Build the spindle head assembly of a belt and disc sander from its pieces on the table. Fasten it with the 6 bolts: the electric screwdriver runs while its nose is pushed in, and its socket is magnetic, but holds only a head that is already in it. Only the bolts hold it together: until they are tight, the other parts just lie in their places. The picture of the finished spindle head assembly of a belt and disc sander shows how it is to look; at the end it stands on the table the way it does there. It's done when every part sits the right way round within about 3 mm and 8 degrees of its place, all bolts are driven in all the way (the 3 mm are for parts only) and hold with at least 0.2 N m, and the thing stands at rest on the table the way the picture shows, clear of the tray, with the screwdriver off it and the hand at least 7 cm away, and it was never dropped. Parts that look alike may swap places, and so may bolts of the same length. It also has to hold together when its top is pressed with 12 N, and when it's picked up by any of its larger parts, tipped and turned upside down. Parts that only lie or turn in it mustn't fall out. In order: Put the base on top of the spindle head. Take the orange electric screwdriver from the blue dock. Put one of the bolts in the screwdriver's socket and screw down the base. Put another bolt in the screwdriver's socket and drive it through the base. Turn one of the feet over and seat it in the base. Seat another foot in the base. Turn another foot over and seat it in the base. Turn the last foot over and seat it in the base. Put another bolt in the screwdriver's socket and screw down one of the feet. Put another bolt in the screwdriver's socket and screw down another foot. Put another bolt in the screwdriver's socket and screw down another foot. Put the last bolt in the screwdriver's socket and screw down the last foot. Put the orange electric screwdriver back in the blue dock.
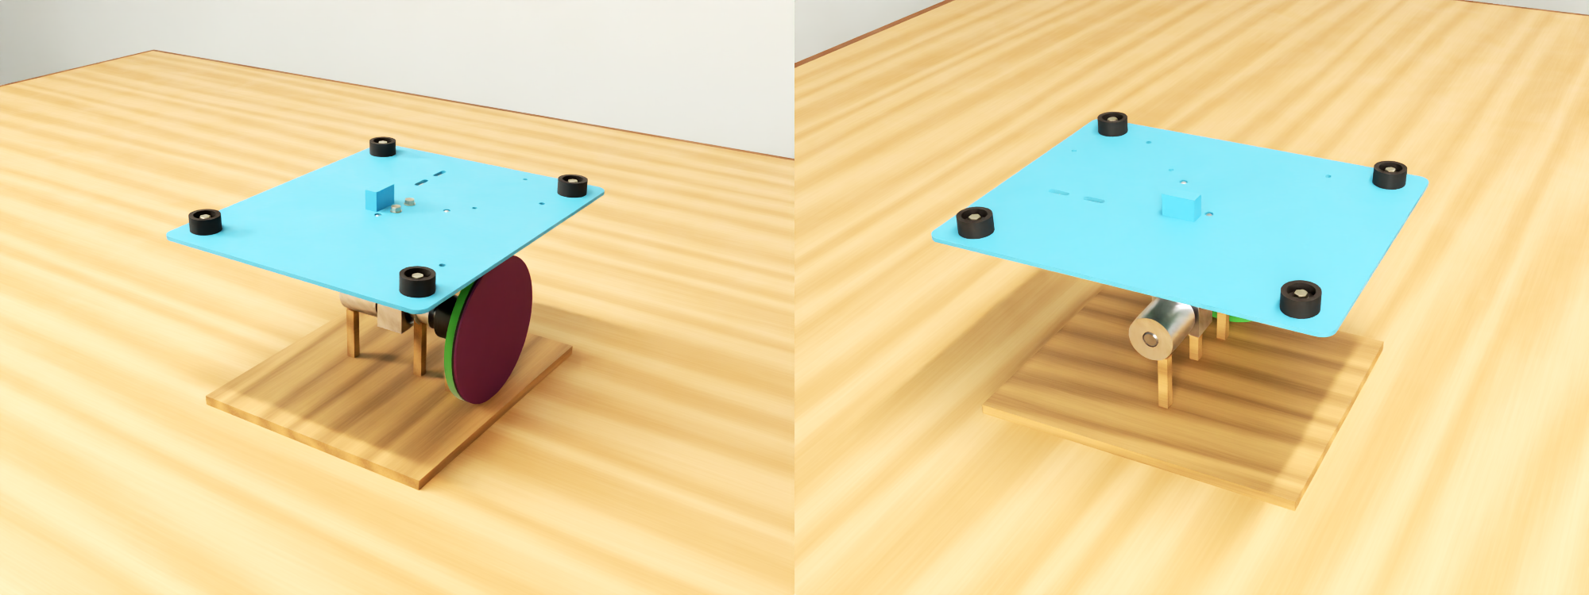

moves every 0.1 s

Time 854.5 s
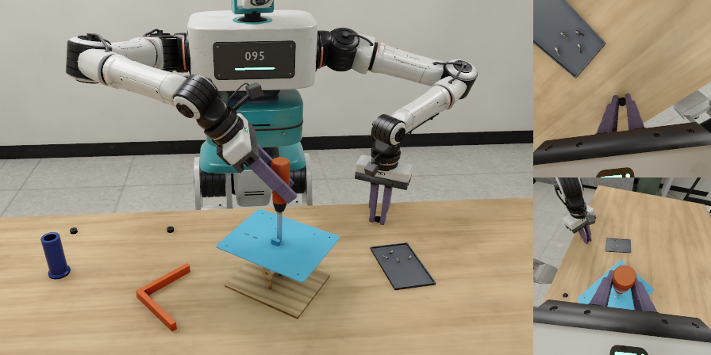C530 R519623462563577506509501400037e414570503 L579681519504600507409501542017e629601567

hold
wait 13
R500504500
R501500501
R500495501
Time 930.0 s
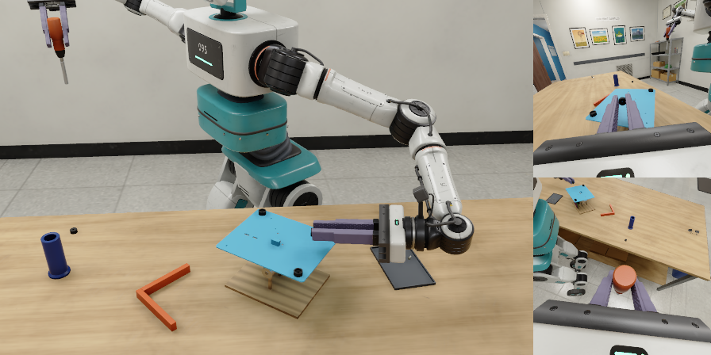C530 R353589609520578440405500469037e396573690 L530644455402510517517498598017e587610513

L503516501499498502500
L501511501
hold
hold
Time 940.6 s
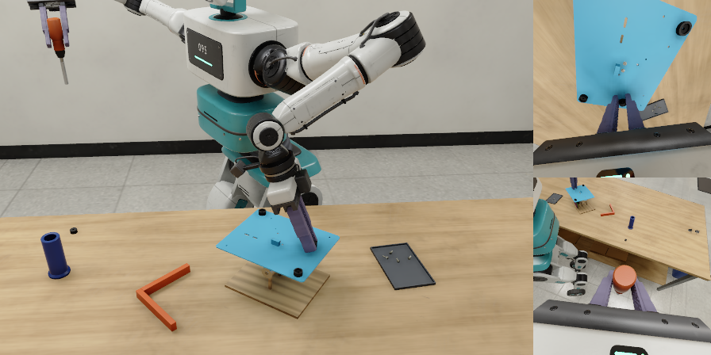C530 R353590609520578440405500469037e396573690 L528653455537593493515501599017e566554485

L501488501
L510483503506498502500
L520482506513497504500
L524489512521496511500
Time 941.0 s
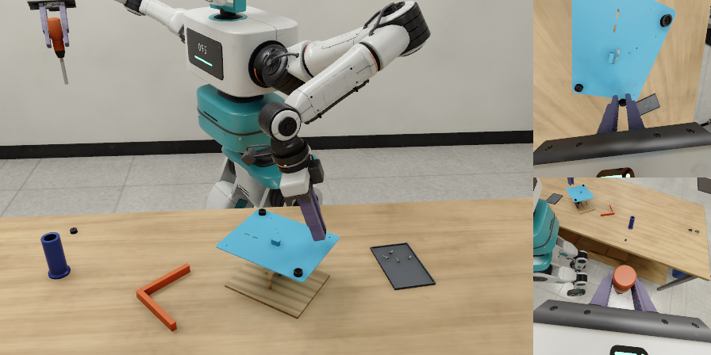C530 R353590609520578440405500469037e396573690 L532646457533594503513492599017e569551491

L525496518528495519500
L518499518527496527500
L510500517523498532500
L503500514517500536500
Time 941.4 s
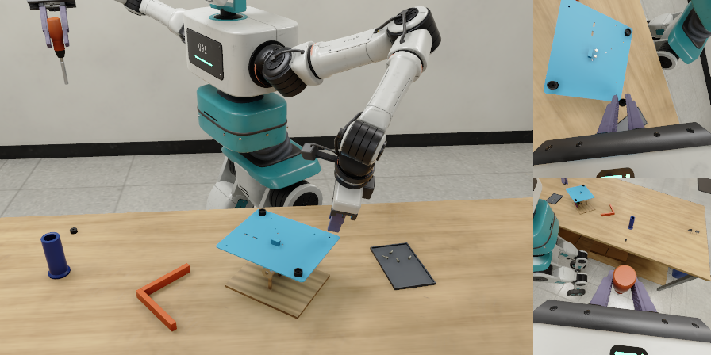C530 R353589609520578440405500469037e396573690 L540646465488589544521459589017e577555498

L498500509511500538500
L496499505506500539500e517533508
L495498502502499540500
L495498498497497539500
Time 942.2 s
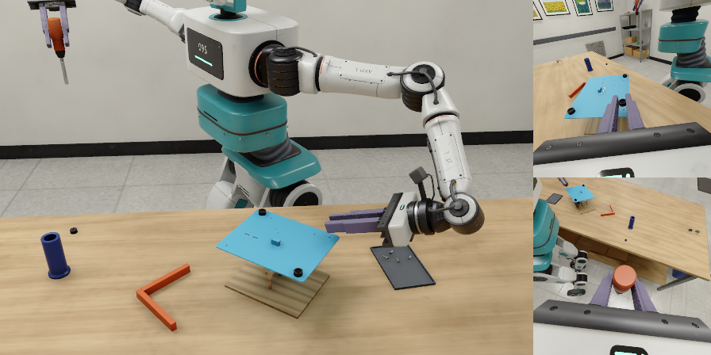C530 R353589609520578440405500469037e396573690 L538646465416537540542499591017e588584504

L500513500
L500510500
hold
hold
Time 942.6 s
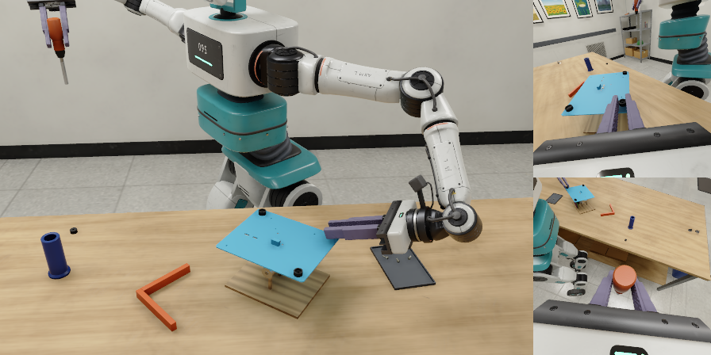C530 R353589609520578440405500469037e396573690 L538649465416537540543499590017e587587503

hold
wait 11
L500501500
L500503500
L500506500
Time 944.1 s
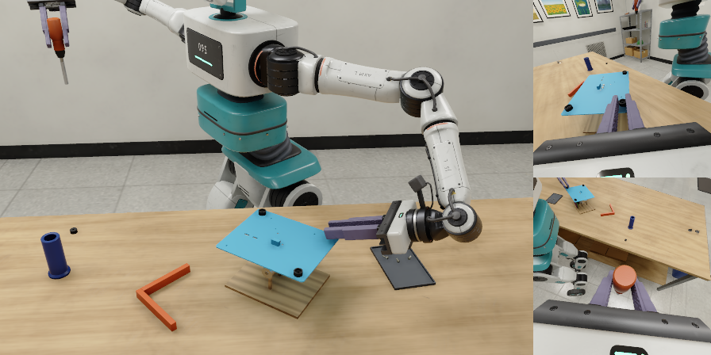C530 R353589609520578440405500469037e396573690 L538650465416537540543499590017e587587503

L500506500
L501504500
L501502500
L501502500500499500515
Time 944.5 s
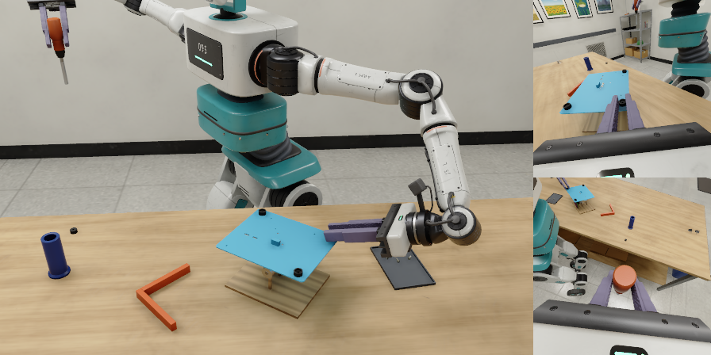C530 R353590610520578440405500469037e396573690 L538651465416536540543499590017e587588502

L501502500500500500511
L501502500500500499500
hold
hold
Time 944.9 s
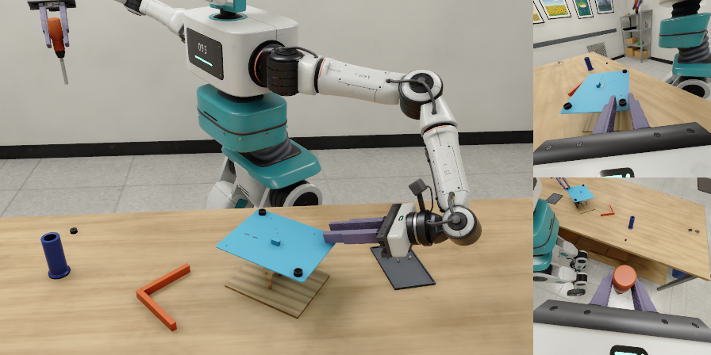C530 R353590609520578440405500469037e396573690 L538651465416536540542500591027e587588502

hold
hold
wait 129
L500500499
L500495499
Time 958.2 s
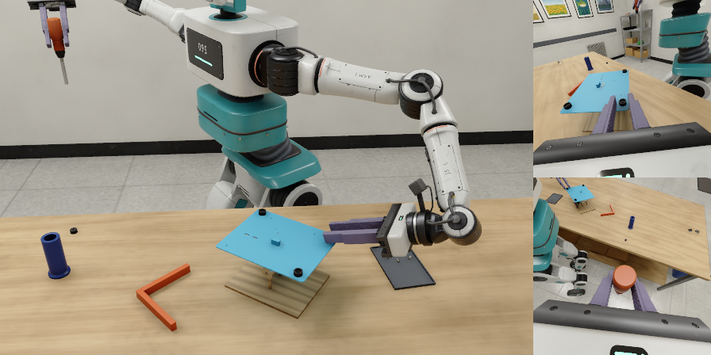C530 R353590609520578440405500469037e396573690 L538651465416537540542499591028e587588502

L497488501499500500504
L489483504496501499500
L479481507492502498500
L467485509489504498500
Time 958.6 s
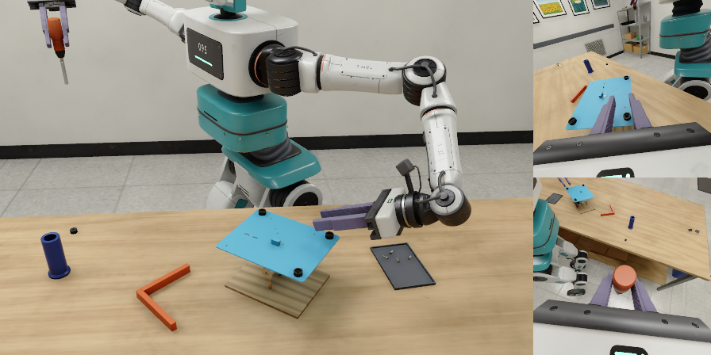C530 R353589609520578440405500469037e396573690 L531644467418542538545506589032e589582508

L458489510486505497500
L455492511485505497500
L455493513485506497500e503494512
L454493513485506497500
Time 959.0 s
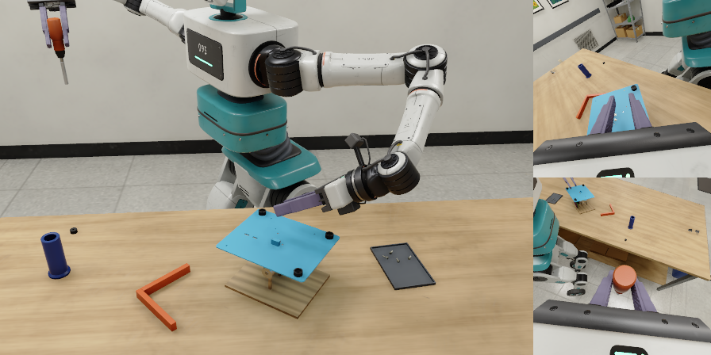C530 R353590609520578440405500469037e396573690 L513640472423553535552521583032e591577514

L453493513485506496500
L452495514486507496500
L452497514486508496500
L452499513486508496500
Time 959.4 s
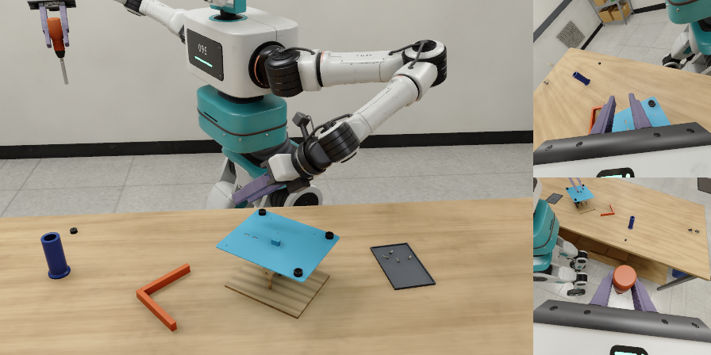C530 R353589609520578440405500469037e396573690 L489638479432567529564536568032e589574510

L452501513486508496500
L453502513487509496500
L453503513487509496500
L453503513488509495500
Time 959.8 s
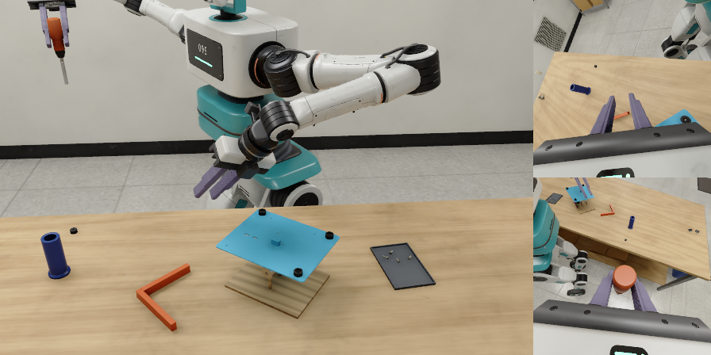C530 R353589609520578440405500469037e396573690 L467639485441578523576542550032e580571493

L453502512488510495500
L453502511488510495500
L454503511488510495500
L454503511489510495500e431543458
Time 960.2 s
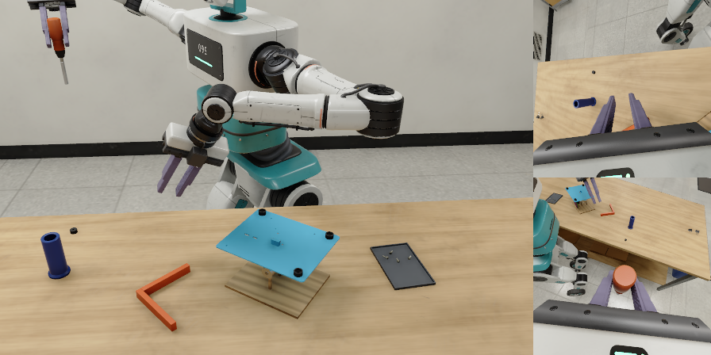C530 R353589609520578440405500469037e396573690 L446640491452586518586542529032e558585470

L453503512489510495500
L452506513489511494500e417530478
L453510512489511493500
L455512512489512493500
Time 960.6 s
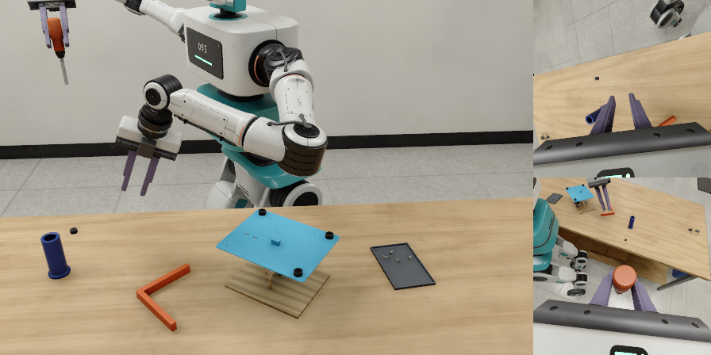C530 R353590609520578440405500469037e396573690 L425643496464593510593536507032e521599459

L457516513490513493500
L458521512491513493500
L459525512492513492500
L461527513492513492500
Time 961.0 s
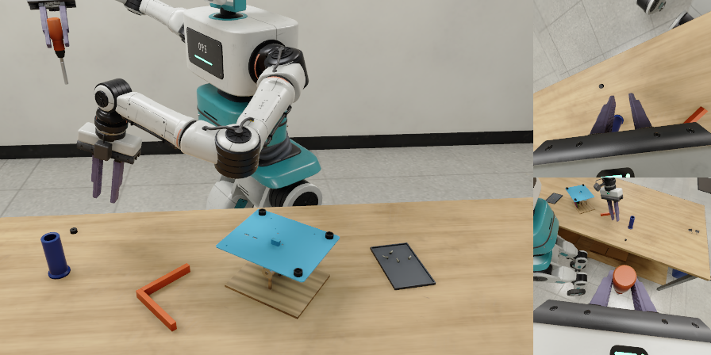C530 R353589609520578440405500469037e396573690 L406653502477597503596523484032e491603464

L464529513492513493500
L465529511493513493500
L465528509494512492500
L467525508495511493500
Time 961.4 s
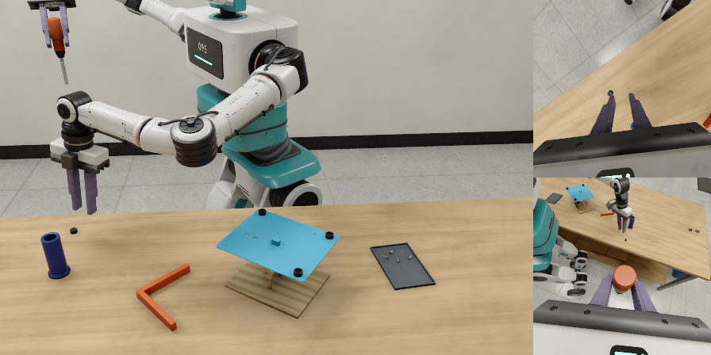C530 R353589609520578440405500469037e396573690 L392663506489599497594510467032e469604477

L472520507496510494500
L481515506497507496500
L488511504498505498500
hold
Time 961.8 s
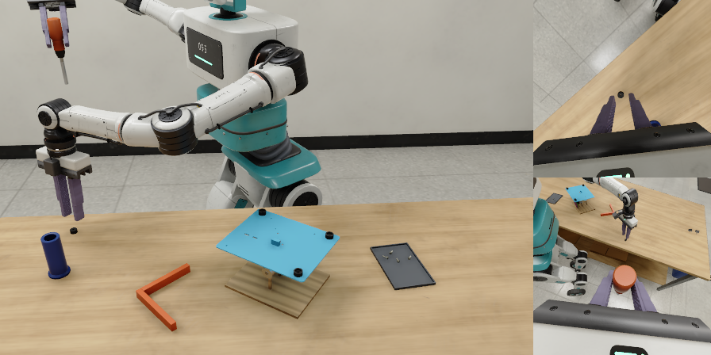C530 R353590609520578440405500469037e396573690 L382671510496600493589500455032e457603489

hold
hold
L500501500
hold
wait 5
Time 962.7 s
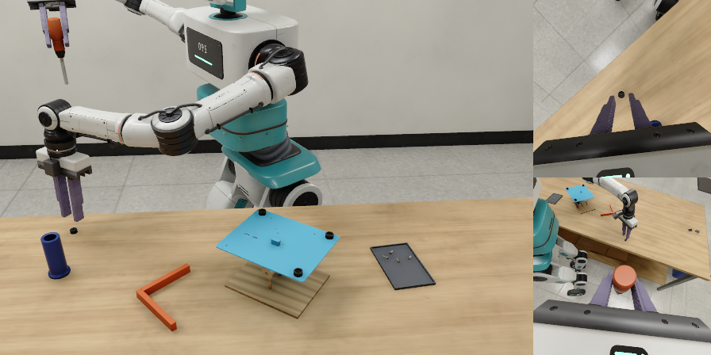C530 R353589609520578440405500469037e396573690 L382671509496600493589501455032e457603489

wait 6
L500504500
L500510501
L499515501
L499518501
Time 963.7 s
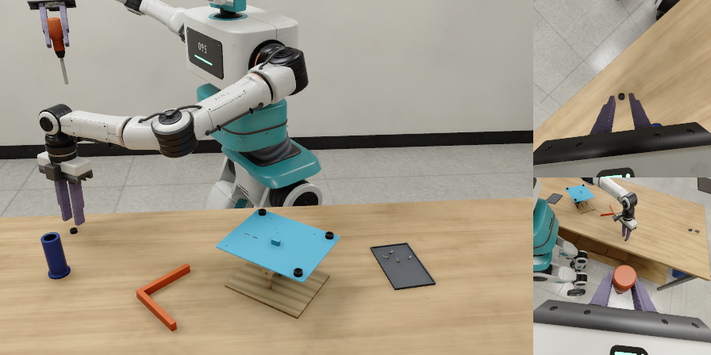C530 R353589609520578440405500469037e396573690 L382675510496600493589501455032e457605490

L500516501
L500513500
L500508500
hold
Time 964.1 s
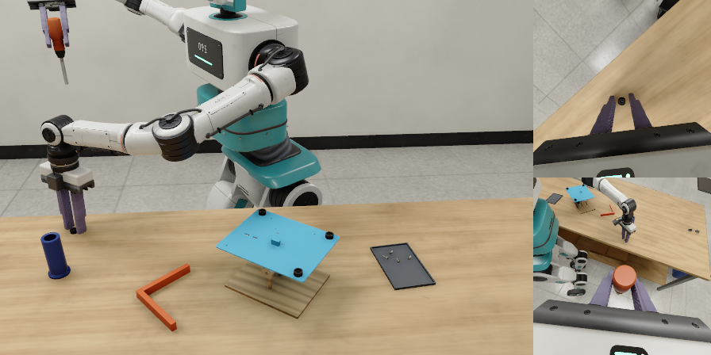C530 R353589609520578440405500469037e396573690 L382681510496600493589501455032e457608491

hold
L500500500500500500468
hold
hold
hold
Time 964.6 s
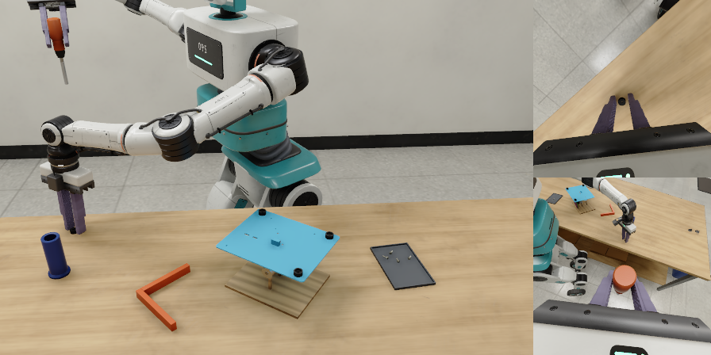C530 R353589609520578440405500469037e396573690 L382681510496600493589501455017e457608491

hold
hold
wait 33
L500496500
L500490500
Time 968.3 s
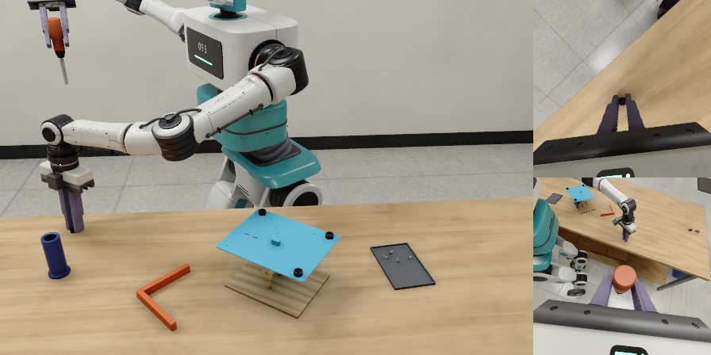C530 R353590609520578440405500469037e396573690 L382680510496600493589501455017e457607491

L504482499500498502500
L511474496501495504500
L520469492502492507500
L529467489504488510500
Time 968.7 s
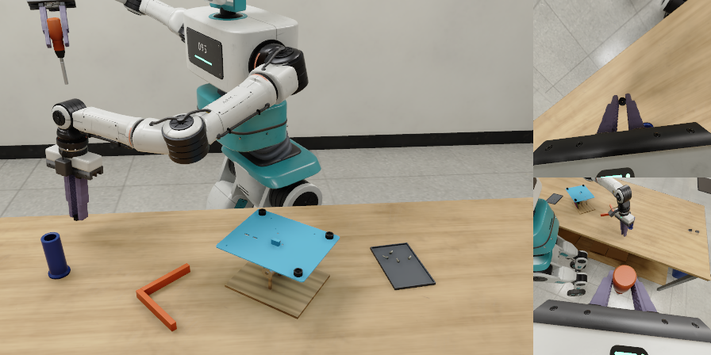C530 R353590609520578440405500469037e396573690 L388667508487599494593510464017e464604482

L535468487505485511500
L537469486506484511500
L536470486507485512500
L536470487508485512500
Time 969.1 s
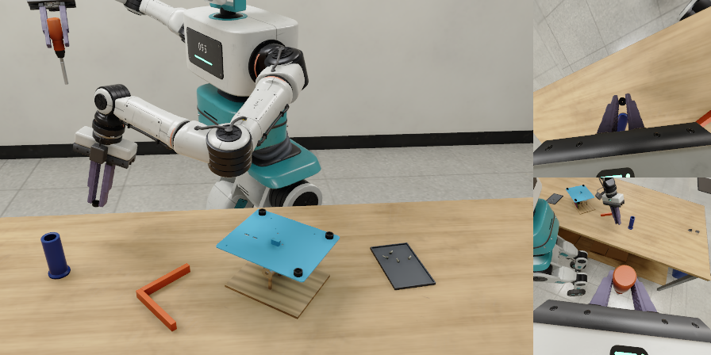C530 R353590609520578440405500469037e396573690 L405653501468595497594531488017e487603466

L537472487508485512500
L538475486509485512500
L541478485510485512500
L543482484511485512500
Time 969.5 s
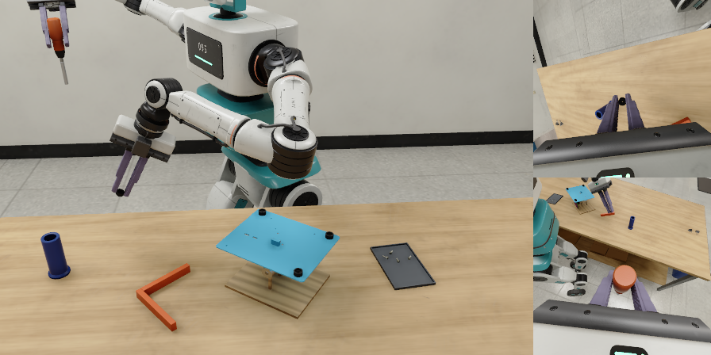C530 R353590609520578440405500469037e396573690 L422642494451587500586549515017e517600459

L544487484512486511500
L544492485512488511500
L543496486512489511500
L544499486512489510500
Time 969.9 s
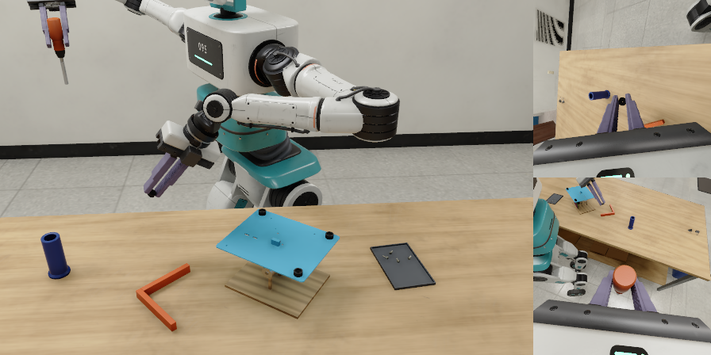C530 R353589609520578440405500469037e396573690 L442639488436577504572557540017e556585469

L545499485513490510500e563450554
L545497483513490510500e553467558
L546495480513489510500e547493560
L547496480514489511500
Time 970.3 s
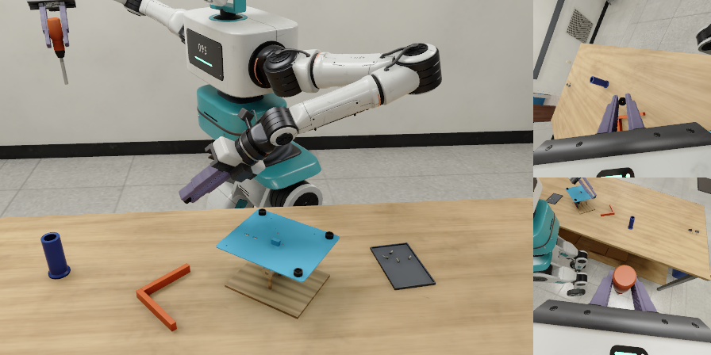C530 R353590609520578440405500469037e396573690 L464638479424565507554557563017e581571494

L547497482515491511500
L545497484516492511500
L544498484516493510500
L546500483516494510500
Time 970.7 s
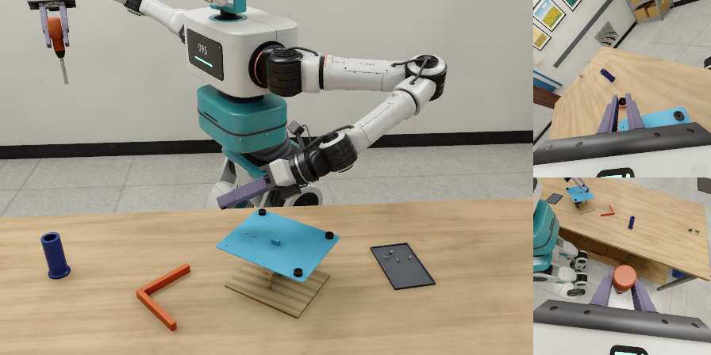C530 R353589609520578440405500469037e396573690 L484637471413548509534547581017e592583517

L547502482517495510500
L547504481518495510500
L547507481518496510500
L547507481518497509500
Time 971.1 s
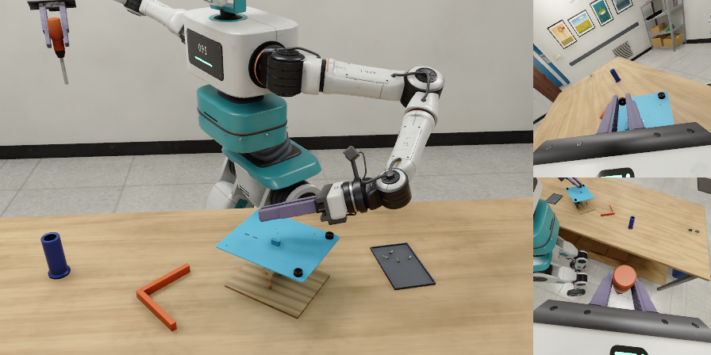C530 R353589609520578440405500469037e396573690 L506639463405529512521528594017e593592522

L547506482518498509500
L548506484518498509500
L545507485518499508500
L535510489514500506500
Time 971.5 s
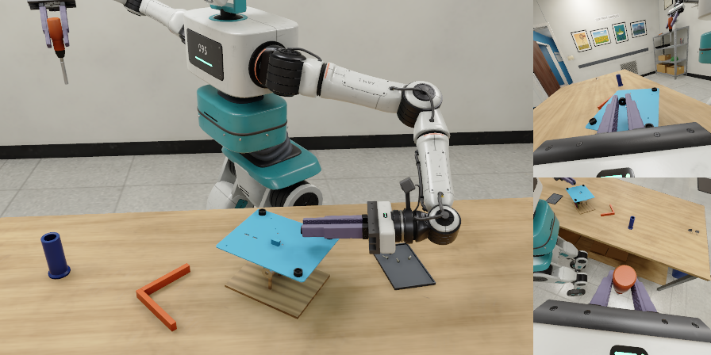C530 R353589609520578440405500469037e396573690 L526643456402512514514505599017e591598514

L523513493510501505500e490520484
L512514497
L504513500
L501507501
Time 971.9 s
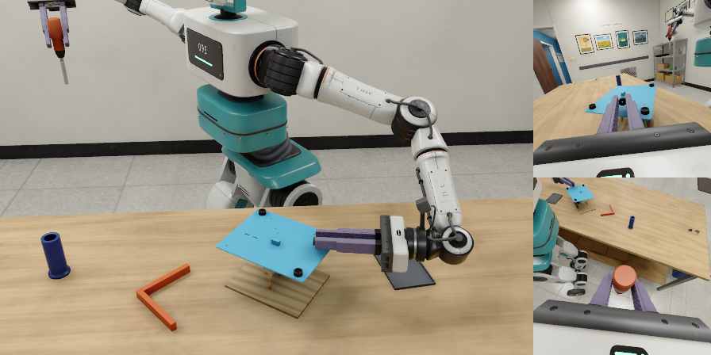C530 R353589609520578440405500469037e396573690 L531648455401507515515500599017e587605509

hold
L500500500
hold
hold
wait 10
